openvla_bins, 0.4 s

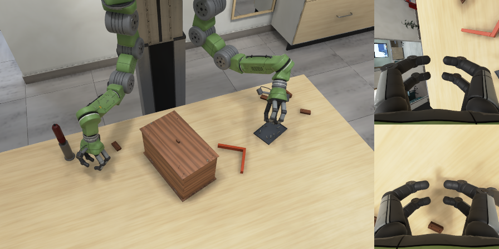R -398 177 1370, -8 81 58, -94 -25 22, 25, tips 18 -20 131, 18 20 130, -18 20 131, -18 -20 130. L 354 -3 1319, -19 98 -8, -6 7 100, 22, tips 18 19 130, 18 -19 131, -18 -19 131, -18 19 131. Base. Camera 1988, 0 -65 -76

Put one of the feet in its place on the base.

128 128 128 128 128 128 49 128 128 128 128 128 128 128 128 128 128 128 128 174 91 171 134 145 120 46 128 129 128 128 128 128 128 128 128 128 129 128 128 128 128
